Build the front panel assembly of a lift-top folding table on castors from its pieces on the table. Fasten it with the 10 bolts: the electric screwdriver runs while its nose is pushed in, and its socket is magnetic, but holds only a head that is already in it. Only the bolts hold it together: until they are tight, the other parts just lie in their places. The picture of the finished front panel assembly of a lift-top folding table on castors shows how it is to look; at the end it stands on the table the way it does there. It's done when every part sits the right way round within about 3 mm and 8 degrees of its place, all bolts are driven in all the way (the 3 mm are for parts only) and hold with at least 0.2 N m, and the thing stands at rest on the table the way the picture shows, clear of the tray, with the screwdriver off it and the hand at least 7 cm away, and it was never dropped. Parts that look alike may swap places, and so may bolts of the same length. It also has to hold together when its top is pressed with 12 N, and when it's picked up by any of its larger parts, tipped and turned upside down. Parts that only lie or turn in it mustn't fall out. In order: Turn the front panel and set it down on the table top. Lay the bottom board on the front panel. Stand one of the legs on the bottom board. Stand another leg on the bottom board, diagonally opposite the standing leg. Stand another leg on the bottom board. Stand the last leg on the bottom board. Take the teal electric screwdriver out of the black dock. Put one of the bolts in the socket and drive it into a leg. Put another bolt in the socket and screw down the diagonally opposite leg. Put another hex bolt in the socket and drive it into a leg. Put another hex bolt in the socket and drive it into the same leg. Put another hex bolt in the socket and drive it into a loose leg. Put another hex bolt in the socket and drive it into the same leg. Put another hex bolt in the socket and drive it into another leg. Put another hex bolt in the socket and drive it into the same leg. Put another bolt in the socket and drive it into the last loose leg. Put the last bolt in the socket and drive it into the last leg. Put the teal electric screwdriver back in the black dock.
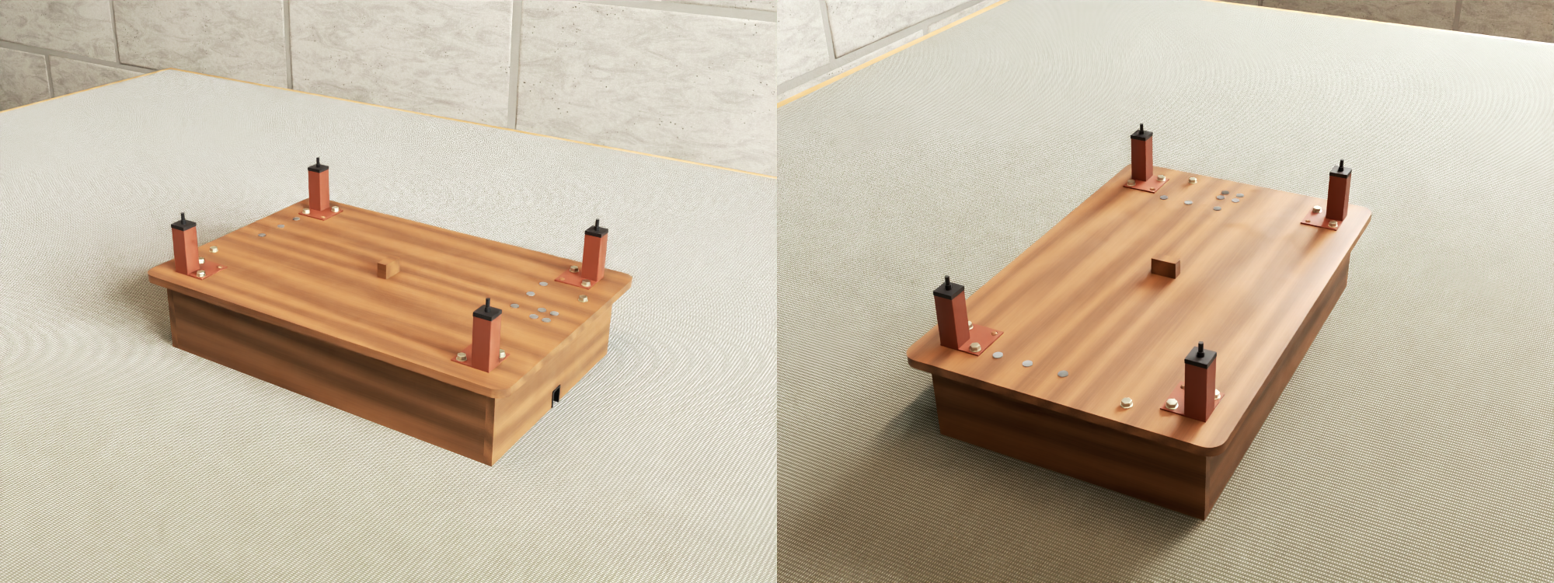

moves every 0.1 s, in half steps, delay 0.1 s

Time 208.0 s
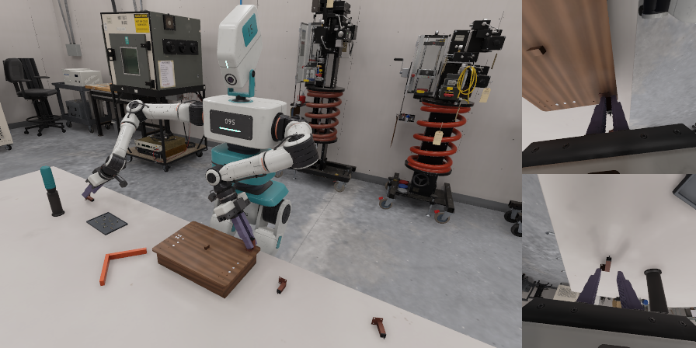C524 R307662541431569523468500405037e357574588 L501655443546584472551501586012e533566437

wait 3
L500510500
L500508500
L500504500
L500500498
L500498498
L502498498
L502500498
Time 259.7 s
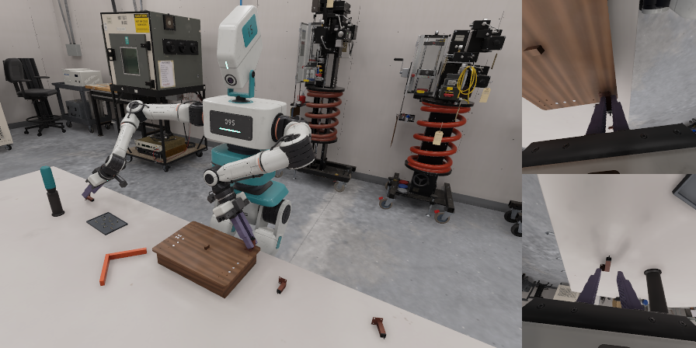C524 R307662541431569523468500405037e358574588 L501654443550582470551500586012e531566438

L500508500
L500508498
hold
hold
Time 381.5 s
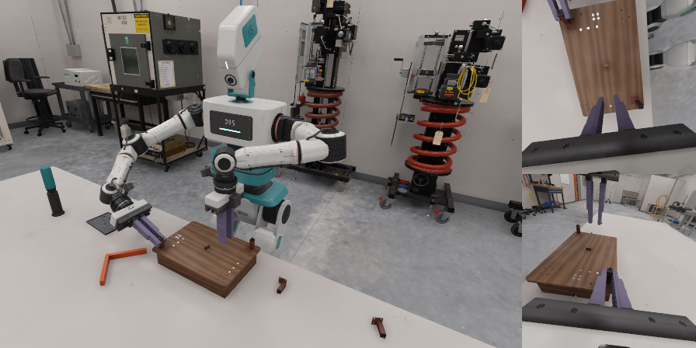C524 R426652440578543455451500413012e369601542 L480639431500600501551500586023e554562439

hold
R500502500
R500504500
R500504500
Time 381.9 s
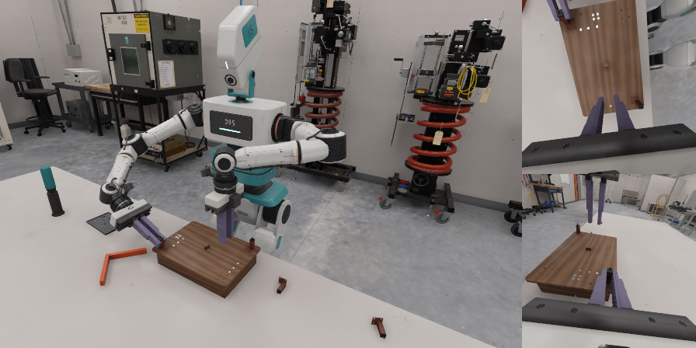C524 R425652440578543455451499413012e369601542 L480639431500600501551500586023e554562439

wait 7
R500502498
R500500498e498490496
R500498498
R498498500
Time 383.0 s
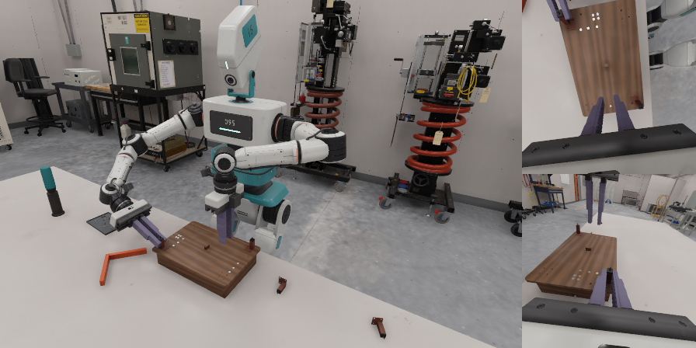C524 R426652440579543455451500413012e369601541 L480639431500600501551500586023e554562439

R498500502
R498504500
R500506500
hold
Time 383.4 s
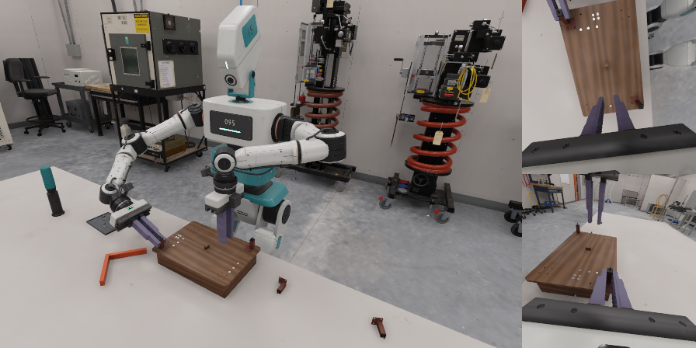C524 R425652440578543455451500413012e369600541 L480639431500600501551500586023e554562439

hold
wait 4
R500504500500500502514
R500504500500500502511
hold
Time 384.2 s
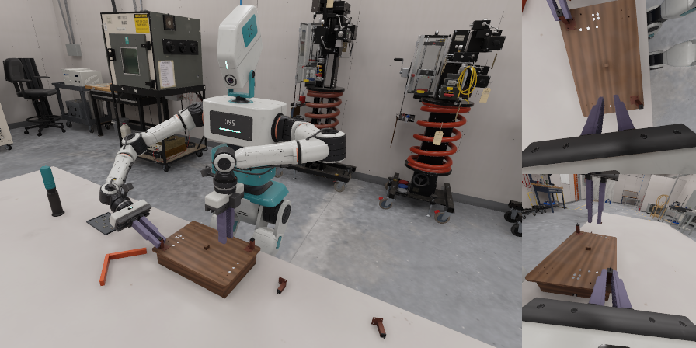C524 R425652440578543455451499413012e369600541 L480639431500600501551500586023e554562439

hold
hold
hold
R500498500
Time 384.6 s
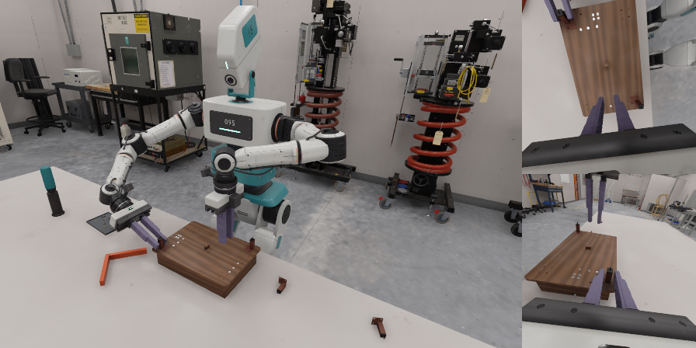C524 R425652440578543455451499413023e369600541 L480639431500600501551500586023e554562439

hold
hold
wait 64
R498498500
hold
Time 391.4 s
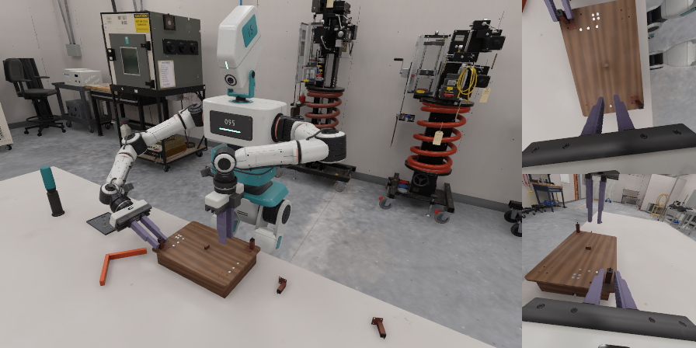C524 R425652440578543455451499413023e369600541 L480639431500600501551500586023e554562439

R498496500
hold
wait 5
R500500500500500500477
hold
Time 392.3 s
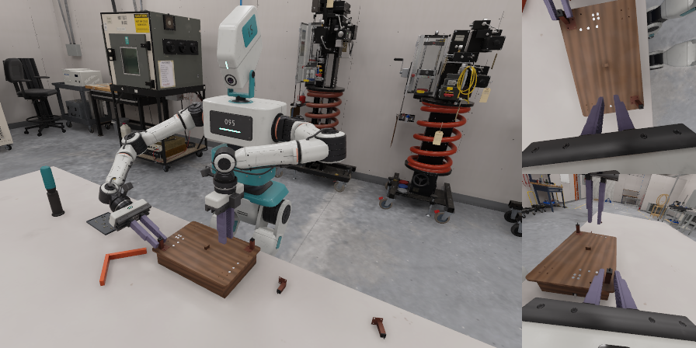C524 R425652440578543455451499413023e369600542 L480639431500600501551500586023e554562439

hold
hold
R500500500
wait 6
R500498500
R500494502
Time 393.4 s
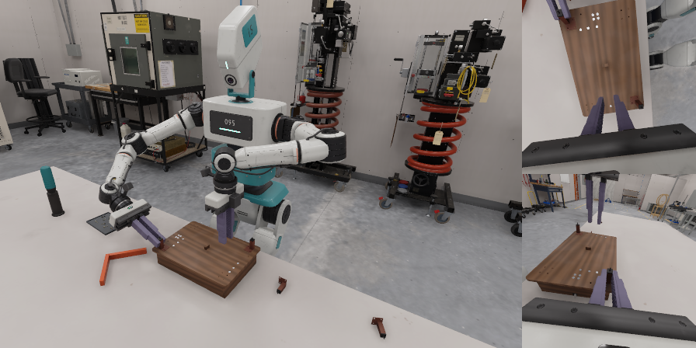C524 R425652440578543455451499413012e369600542 L480639431500600501551500586023e554562439

R502490502
R502484500
R500484500
R500488500
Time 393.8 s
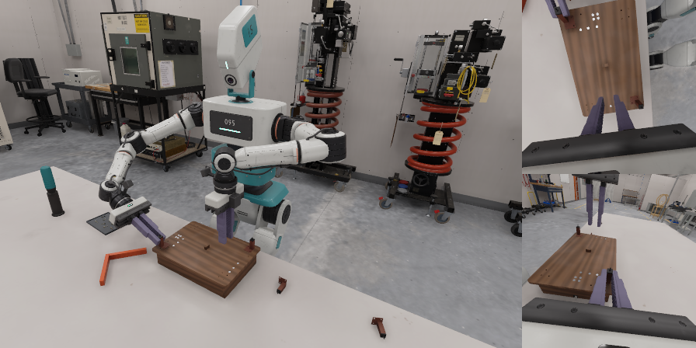C524 R425649440578544455450499413012e368599542 L480639431500600501551500586023e554562439

R500492500
hold
hold
hold
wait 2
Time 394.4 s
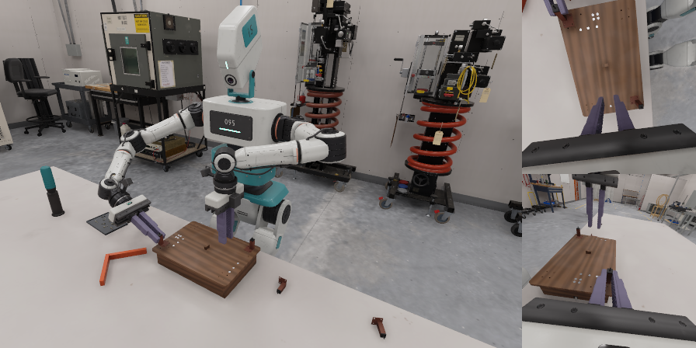C524 R425648440578543455451499413012e368598542 L480639431500600501551500586023e554562439

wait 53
R500502500
R502506500500500498500
R502510500
R502514498
R502516498498500500500
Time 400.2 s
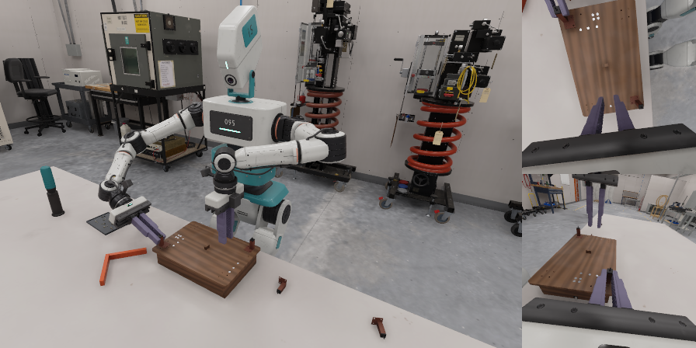C524 R425649440579543455451500413012e368599542 L480639431500600501551500586023e554562439

R502512500
R500508500
hold
R500506500
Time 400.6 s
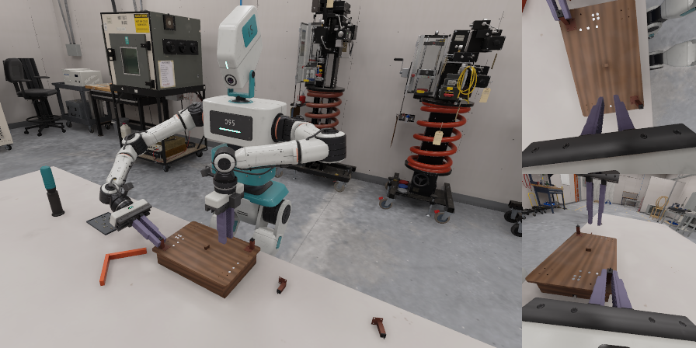C524 R425651440579542455451499413012e369601542 L480639431500600501551500586023e554562439

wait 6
R500504500
R500502500
R500500500
R500498500
hold
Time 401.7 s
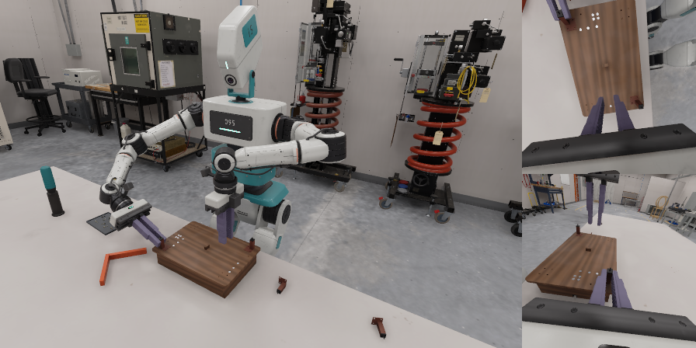C524 R425651440579542455451499413012e369600542 L480639431500600501551500586023e554562439

R498500498
R498502498
R500504500
R500504500
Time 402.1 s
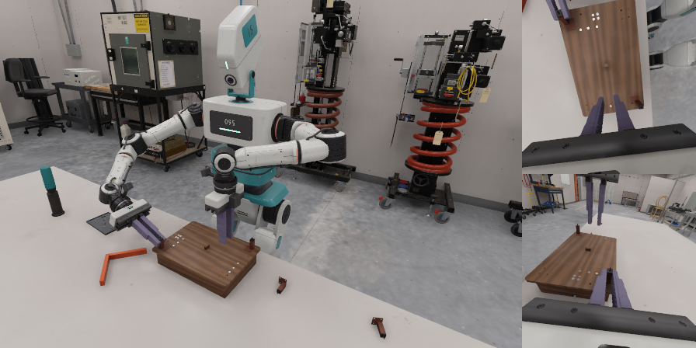C524 R425651439579542455451499413012e369600542 L480639431500600501551500586023e554562439

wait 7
R500502500
R502500500
R500496500
R500496502
R500500502
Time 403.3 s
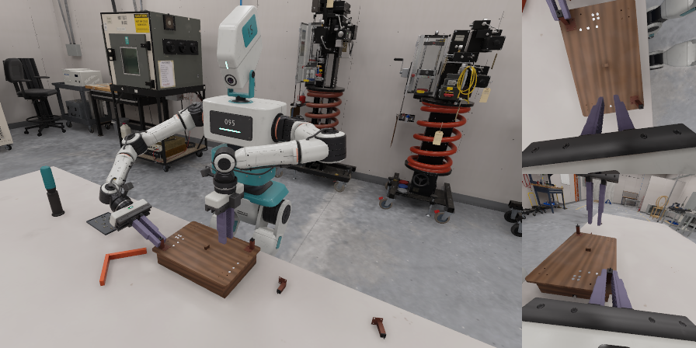C524 R425651439579542455451499413012e369600542 L480639431500600501551500586023e554562439

R500504500
R500504498
R502504498
hold
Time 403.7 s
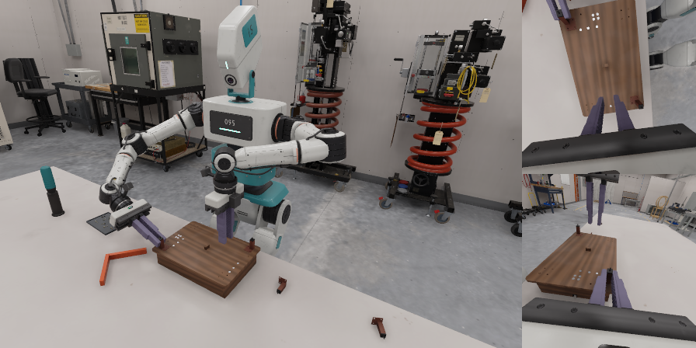C524 R425651440579542455451499413012e369601542 L480639431500600501551500586023e554562439

R500504500
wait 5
R500502500
R500498500
R500496500
hold
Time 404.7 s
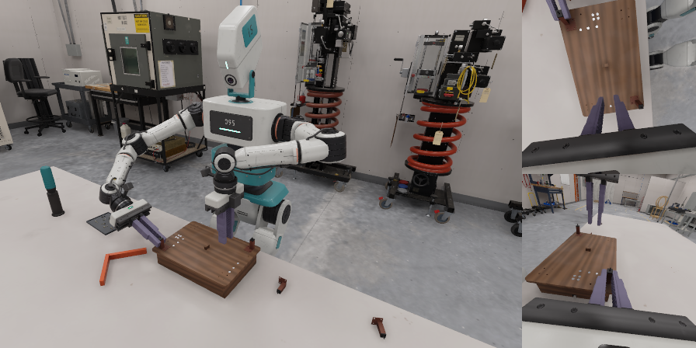C524 R425651439579542455451499413012e369600542 L480639431500600501551500586023e554562439

R500502500
R500504500
R500504500
R500504500
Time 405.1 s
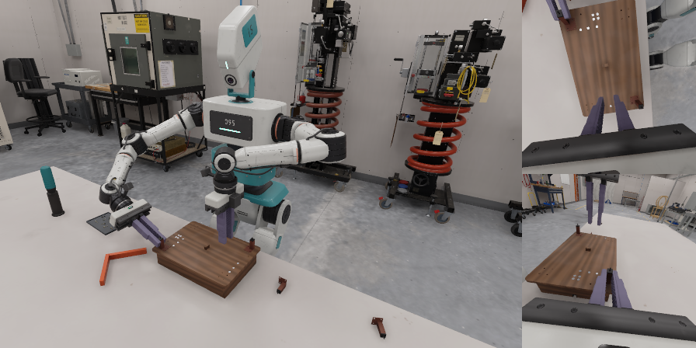C524 R425651440579542455451499413012e369601542 L480639431500600501551500586023e554562439

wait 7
R500502500
R500500500
R500498500
hold
R500502500
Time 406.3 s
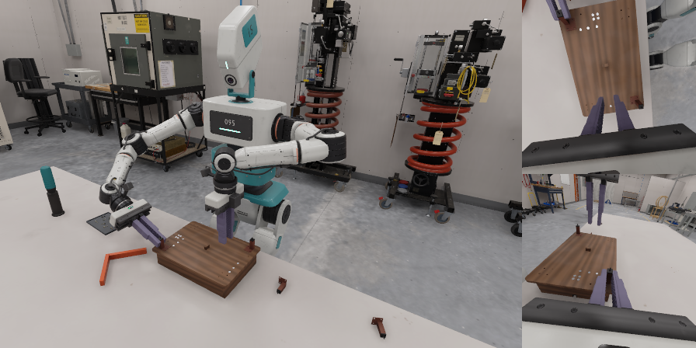C524 R425651440579542455451499413012e369601542 L480639431500600501551500586023e554562439

R500504500
R500504500
hold
hold
hold
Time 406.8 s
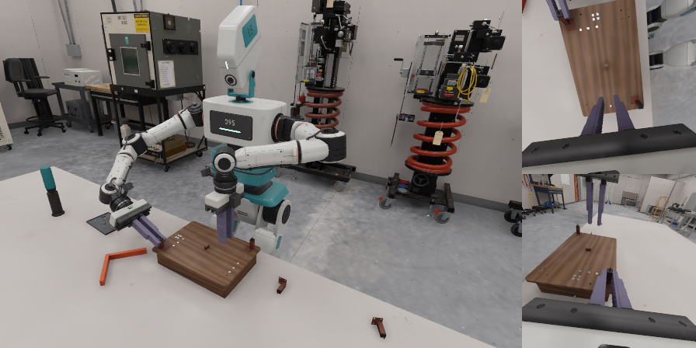C524 R425651440579542455451499413012e369601542 L480639431500600501551500586023e554562439

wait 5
R500500502
R500498502
R500496500
R500498500
R500502500
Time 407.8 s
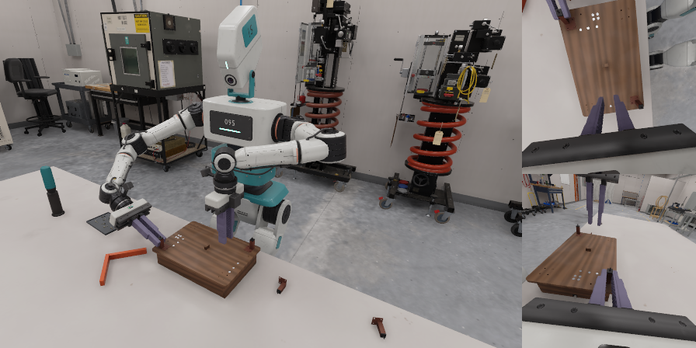C524 R425651440578542455451499413012e369600542 L480639431500600501551500586023e554562439

R500506500
hold
R500504500
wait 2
R502504500
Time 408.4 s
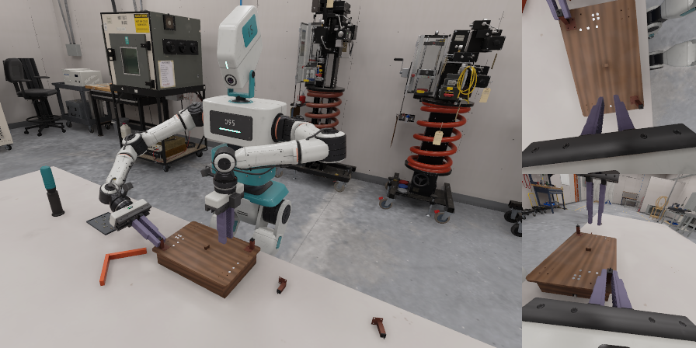C524 R425651440579542455451499413012e369601542 L480639431500600501551500586023e554562439

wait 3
R502502500
R502500500
R500498500
R500496498
R500498498
R500502498
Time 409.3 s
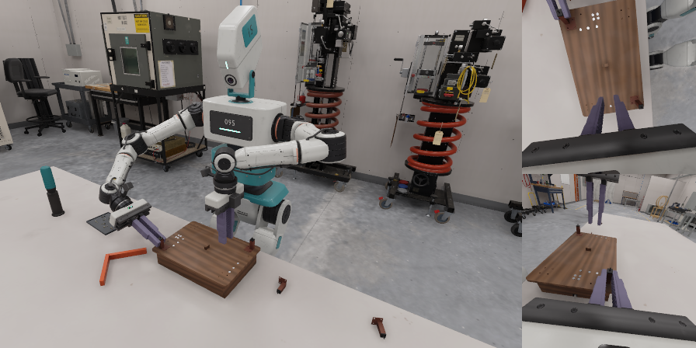C524 R425651440579542455451499413012e369601542 L480639431500600501551500586023e554562439

R498506498
hold
hold
hold
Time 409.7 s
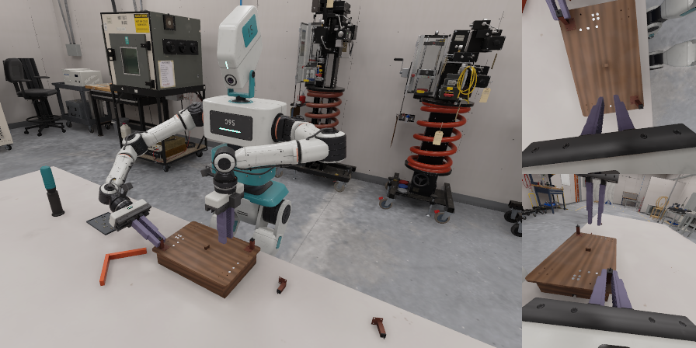C524 R425651439579542455451499413012e369601542 L480639431500600501551500586023e554562439

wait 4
R498504500500500500514
R498504500500500500511
R498502500
hold
hold
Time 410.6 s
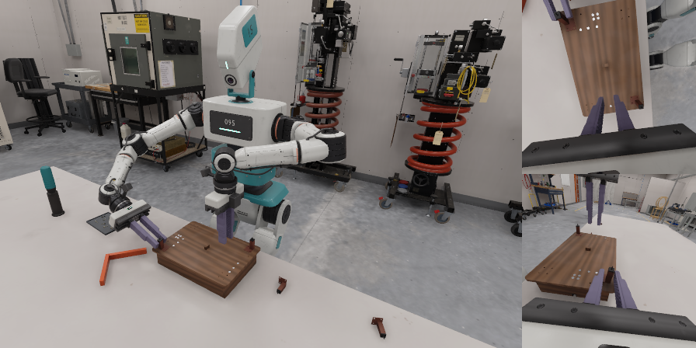C524 R425652439579542455451499413023e370601542 L480639431500600501551500586023e554562439

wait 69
R500500500500500500477
hold
hold
hold
hold
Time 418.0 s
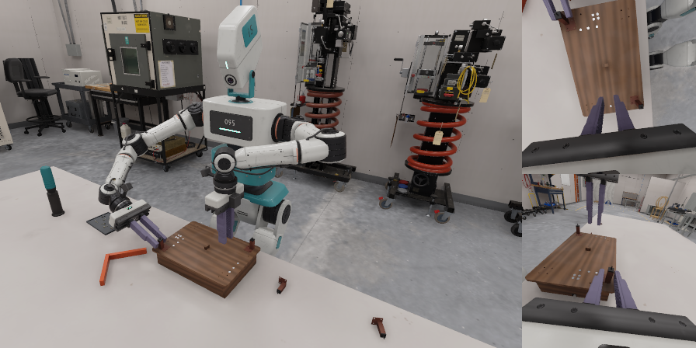C524 R425651439579542455451499413017e369601542 L480639431500600501551500586023e554562439

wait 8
R500500500
R500496500
R500490500
R500484500
